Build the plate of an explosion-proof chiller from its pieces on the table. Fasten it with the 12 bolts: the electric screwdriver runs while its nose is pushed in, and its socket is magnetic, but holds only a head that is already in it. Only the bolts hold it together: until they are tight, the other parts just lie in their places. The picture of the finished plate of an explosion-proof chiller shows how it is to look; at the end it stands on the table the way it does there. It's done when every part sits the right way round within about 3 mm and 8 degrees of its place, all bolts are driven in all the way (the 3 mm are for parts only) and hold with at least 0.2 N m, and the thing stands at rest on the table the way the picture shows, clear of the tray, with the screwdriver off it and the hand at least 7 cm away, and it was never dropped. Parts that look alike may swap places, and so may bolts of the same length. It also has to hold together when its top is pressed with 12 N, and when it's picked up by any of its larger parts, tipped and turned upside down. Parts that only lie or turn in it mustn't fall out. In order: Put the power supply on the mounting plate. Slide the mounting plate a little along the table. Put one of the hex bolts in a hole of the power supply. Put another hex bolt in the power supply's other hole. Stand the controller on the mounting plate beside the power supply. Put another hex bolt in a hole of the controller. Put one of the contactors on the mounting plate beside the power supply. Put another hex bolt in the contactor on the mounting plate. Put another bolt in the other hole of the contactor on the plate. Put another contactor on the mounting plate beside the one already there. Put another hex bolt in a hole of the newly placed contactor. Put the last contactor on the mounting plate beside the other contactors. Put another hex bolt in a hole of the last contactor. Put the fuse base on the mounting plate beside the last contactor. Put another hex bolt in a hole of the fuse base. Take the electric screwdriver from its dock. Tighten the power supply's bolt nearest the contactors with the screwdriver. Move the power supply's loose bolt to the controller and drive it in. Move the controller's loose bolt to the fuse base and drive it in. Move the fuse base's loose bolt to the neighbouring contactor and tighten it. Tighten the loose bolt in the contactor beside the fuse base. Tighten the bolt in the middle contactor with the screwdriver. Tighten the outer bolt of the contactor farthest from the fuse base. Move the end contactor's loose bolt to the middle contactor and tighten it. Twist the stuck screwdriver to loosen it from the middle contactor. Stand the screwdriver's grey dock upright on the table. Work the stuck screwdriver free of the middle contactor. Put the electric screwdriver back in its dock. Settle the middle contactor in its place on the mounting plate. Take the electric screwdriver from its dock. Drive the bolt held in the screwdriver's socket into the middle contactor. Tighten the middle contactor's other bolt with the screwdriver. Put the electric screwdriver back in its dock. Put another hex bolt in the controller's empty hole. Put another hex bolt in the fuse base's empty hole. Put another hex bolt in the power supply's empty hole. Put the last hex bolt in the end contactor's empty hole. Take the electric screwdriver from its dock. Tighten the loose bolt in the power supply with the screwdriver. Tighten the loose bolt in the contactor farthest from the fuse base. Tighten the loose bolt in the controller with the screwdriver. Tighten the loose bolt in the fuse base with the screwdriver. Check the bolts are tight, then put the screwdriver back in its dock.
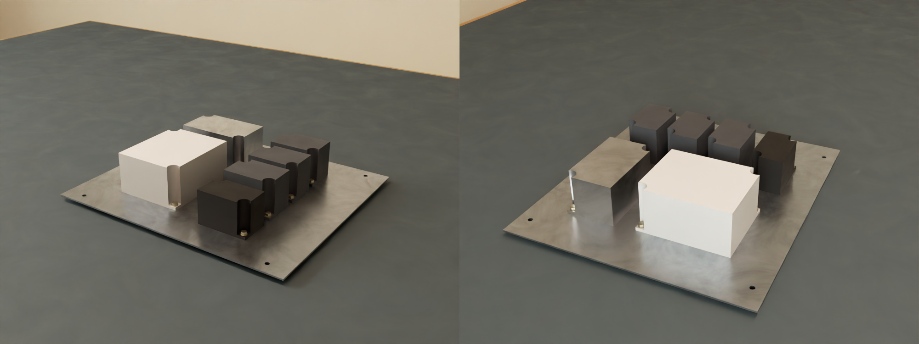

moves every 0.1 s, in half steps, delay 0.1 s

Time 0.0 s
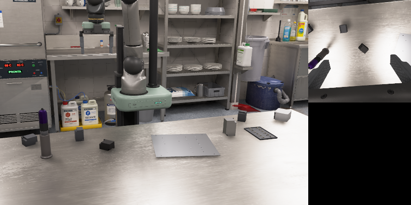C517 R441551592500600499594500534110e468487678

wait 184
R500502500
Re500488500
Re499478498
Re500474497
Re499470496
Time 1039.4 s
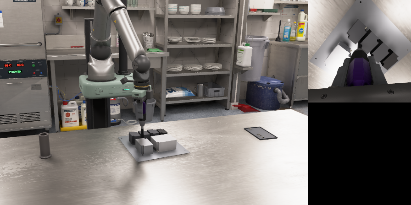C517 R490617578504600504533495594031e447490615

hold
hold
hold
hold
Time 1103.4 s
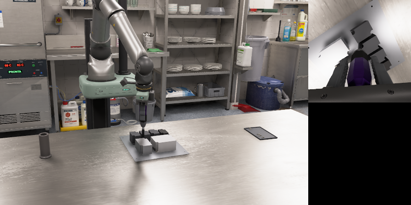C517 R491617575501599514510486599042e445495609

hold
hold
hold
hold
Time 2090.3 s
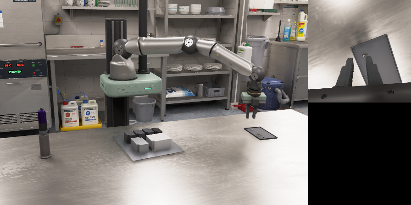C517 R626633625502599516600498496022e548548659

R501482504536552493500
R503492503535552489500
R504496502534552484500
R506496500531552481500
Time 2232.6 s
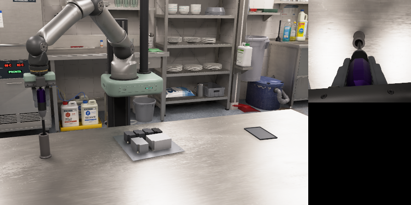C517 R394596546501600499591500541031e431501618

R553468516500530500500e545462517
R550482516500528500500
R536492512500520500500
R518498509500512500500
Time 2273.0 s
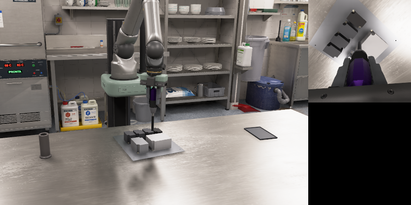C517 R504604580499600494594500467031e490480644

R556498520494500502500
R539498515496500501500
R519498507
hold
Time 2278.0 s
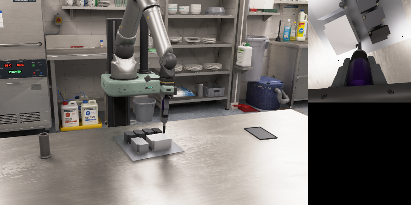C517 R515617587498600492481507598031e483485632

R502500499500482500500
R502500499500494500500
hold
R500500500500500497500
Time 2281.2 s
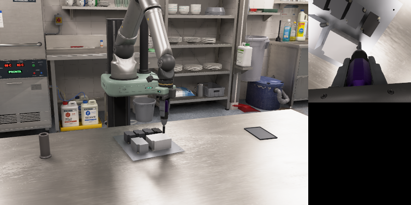C517 R515618584500600494553505585031e488487632

R499508498499540496500
R499508498499542496500
R500508500499542498500
R500508500499542498500
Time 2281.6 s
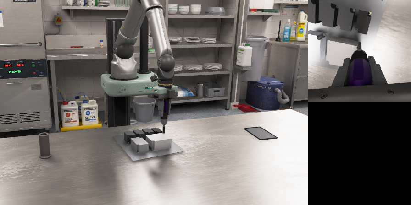C517 R515618584500600494576504565031e490487634

R499508498499542498500
R499508498499540498500
R499508498499540498500
R499508498499542498500
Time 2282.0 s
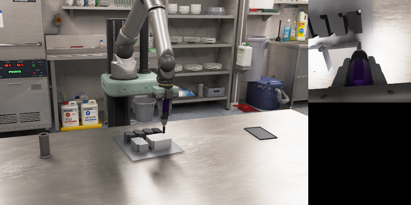C517 R515618583499600493592503538031e494487635

R499508498499542498500
R499508498499542498500
R499508498499542498500
R500508500499540498500
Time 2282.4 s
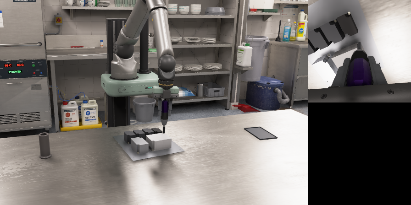C517 R515618582499600494600501503031e497488637

R498508501497540497500
R498508501497540497500
R499508498499532498500
R499508498500524500500
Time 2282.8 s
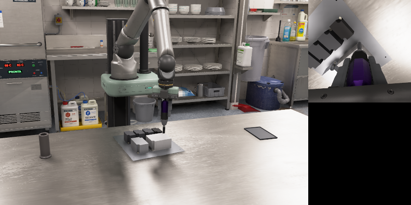C517 R515618582499600493598500478031e499488638

R499508498500512500500
hold
hold
R500508500498502501500
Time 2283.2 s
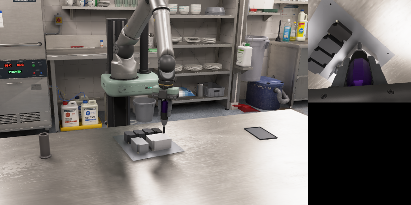C517 R515618581498600493595499467031e500488638

hold
hold
hold
hold
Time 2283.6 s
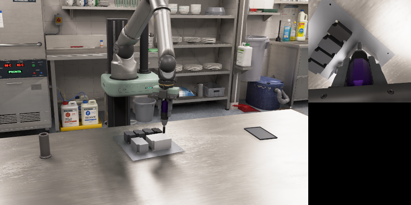C517 R515618582498600493594500467031e501488639

hold
hold
hold
R497504500
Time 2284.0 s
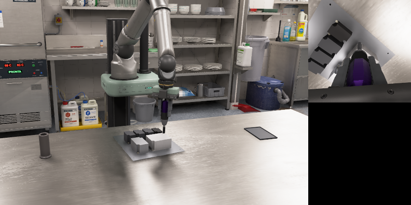C517 R515618582498600493594500467031e501488639

R497500500
R500494500
R500490500
R500490500
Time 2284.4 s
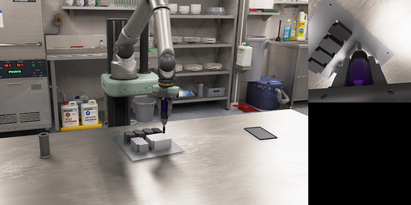C517 R515617582498600493594500467031e500487640

R499488498
hold
hold
hold
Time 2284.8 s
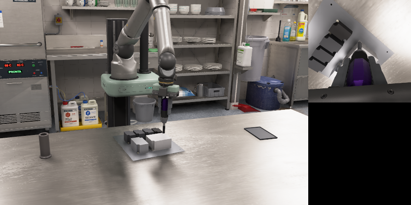C517 R515616581498600493594500467031e500487640

hold
hold
hold
hold
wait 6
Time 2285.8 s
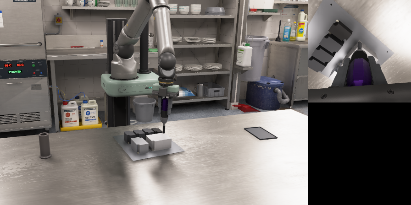C517 R515616581498600493594500467031e500487640

hold
hold
hold
hold
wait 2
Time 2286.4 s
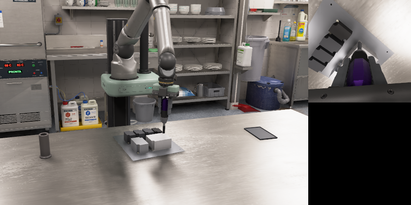C517 R515616581498600493594500467031e500487640

hold
hold
hold
hold
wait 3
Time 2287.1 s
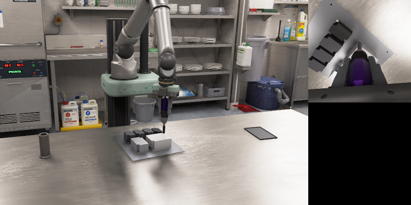C517 R515616581498600493594500467031e500487640

hold
hold
hold
hold
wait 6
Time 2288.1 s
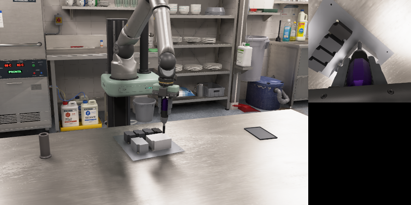C517 R515616581498600493594500467031e500487640

hold
hold
hold
hold
R500492503
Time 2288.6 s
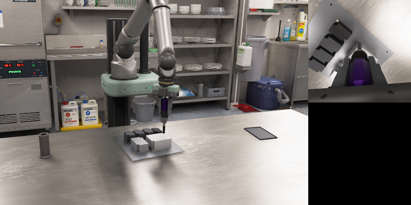C517 R515616581498600493594500467031e500487640

R500482503
R501468504
R504458507
R501456517
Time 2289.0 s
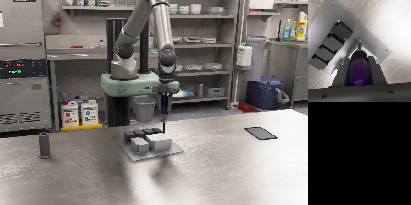C517 R515611582498600493594500467031e499485643

R495460531
R487470547497500500500
R482484562496500501500
R480496572497500503500
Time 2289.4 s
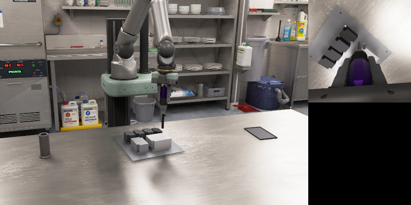C517 R513604591498600491594499467031e495478651

R480502572497500503500
R482504557497500503500
R487502537
R494500518
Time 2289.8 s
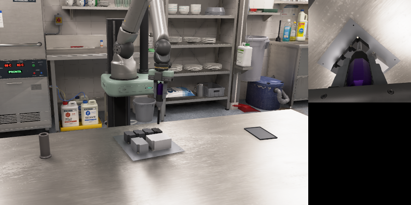C517 R509604605496599488594500467031e492473660

R498498507500500500500
hold
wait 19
R499504498
R499514498
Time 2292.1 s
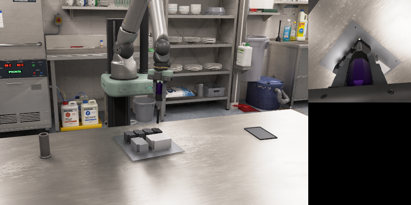C517 R509604606496599488594500467031e491472662

R500526497
R499538496
R498540494
R498532494
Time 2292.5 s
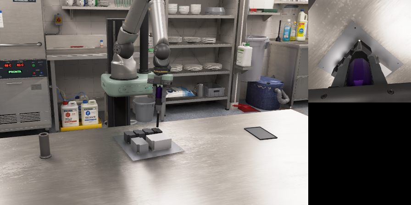C517 R509612605496599489594500467031e496477655

R500520497
R500512500500498500500
R501506502500494500500
R500502503500486500500
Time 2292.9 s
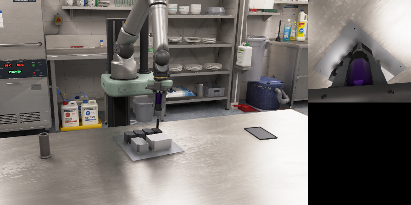C517 R508616605496599489595500467031e497478653

R497502503498478501500
R498502504500472503500
R500502503501458504500
R501502504504434507500
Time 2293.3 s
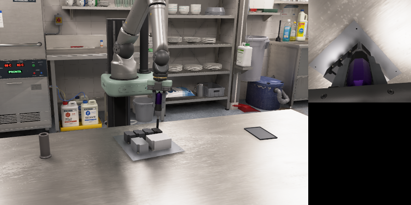C517 R509616606497599488598501482031e496478652

R500502503505418509500
R501502504505408509500
R503500503508404509500
R503500503508404509500
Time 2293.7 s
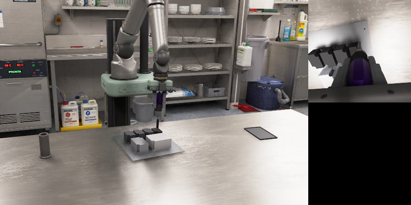C517 R509617607497599487591508541031e493478650

R503500503508406509500
R503502503506410508500
R501502502506416508500
R500502500508422506500
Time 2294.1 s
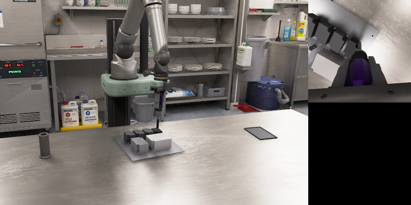C517 R509617608497599488533512594031e487478646

R500502500507426505500
R499502498504432505500
R500500497504444505500
R500500497503462503500
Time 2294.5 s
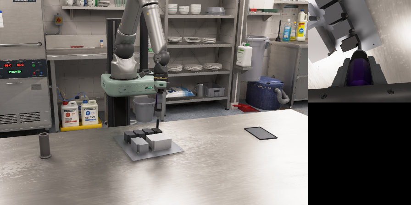C517 R508617609497599490484509598031e483478643

R500500500502478499500
hold
R503500500500498500500
hold
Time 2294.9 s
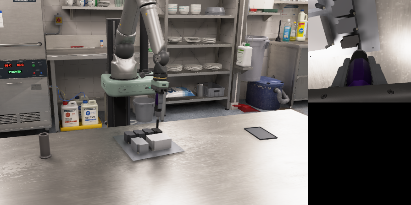C517 R507617608498600491465508593031e481478642

hold
hold
hold
R499500498502500499500
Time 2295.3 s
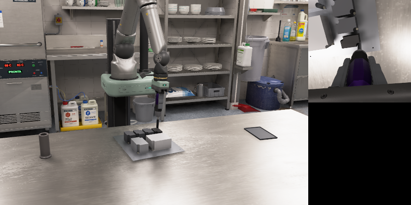C517 R507617608497600491464508593031e481478642

R498500494503500497500
R496502493506500495500
R497502490507500496500
R498504491
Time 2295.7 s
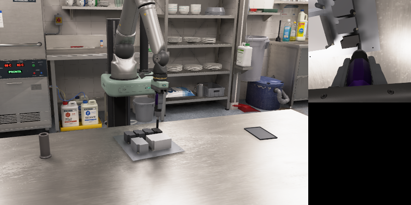C517 R507617608499600494464506593031e478478640

R497508497502500499500
hold
R499506498
R499506498500502500500
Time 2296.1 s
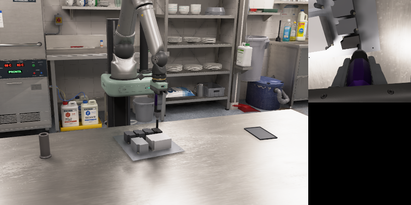C517 R506617607500600496464504593031e476479638

R500508497500506500500
R500508497499516498500
R499506498499526498500
R500506500499534498500
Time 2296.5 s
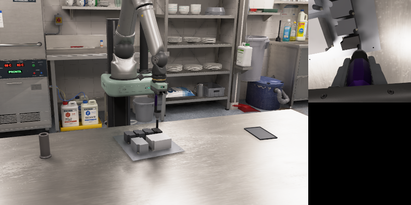C517 R506618606500600497470503595031e477480637

R500506500499538498500
R500506500499540498500
R499506498499542498500
R499506498499542498500
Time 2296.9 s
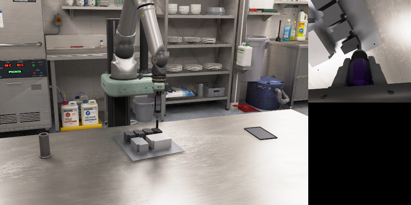C517 R507618606500600496502504600031e480479639

R500508500499542498500
R500508500497542497500
R500506500499540498500
R500506500499540498500
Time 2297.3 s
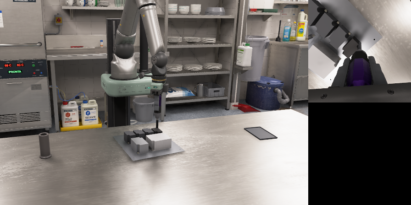C517 R507618606500600495529504596031e482479640

R500508500499542498500
R500508500499542498500
R502508499499542498500
R500508500499542498500
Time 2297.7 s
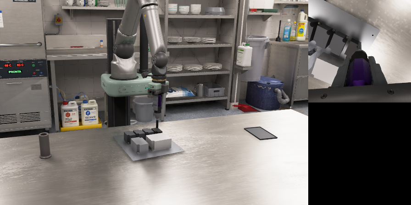C517 R508618605500600495557504582031e484479641

R499508498497542497500
R499508498497540497500
R499508498499540498500
R500508500499542498500
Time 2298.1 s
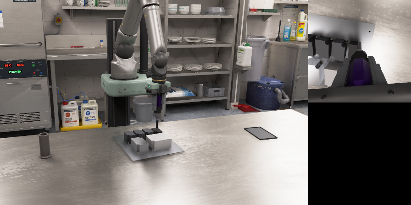C517 R508618604500600494580503560031e487479642

R500508500497542497500
R500508500499542498500
R500508500499542498500
R500508500499540498500
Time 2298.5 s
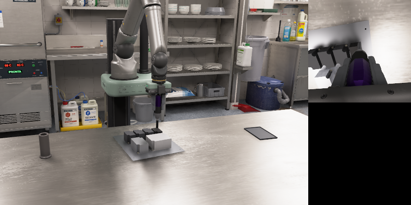C517 R508618604499600494596502528031e490480644

R500508500499540498500
R499508498499542498500
R498508501497542497500
R498508501497542497500
